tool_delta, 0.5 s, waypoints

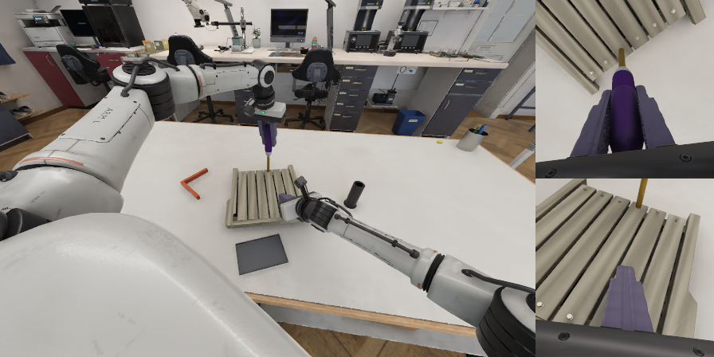R 56 504 453, -31 58 76, 92 0 38, 0. L 6 369 629, 9 97 22, -92 0 39, 30. Base. Head 38 42. Camera 1307, 0 67 74, 100 0 0

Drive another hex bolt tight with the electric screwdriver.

R493501504500498500501 L501501508500500500490 B500500500 E501500
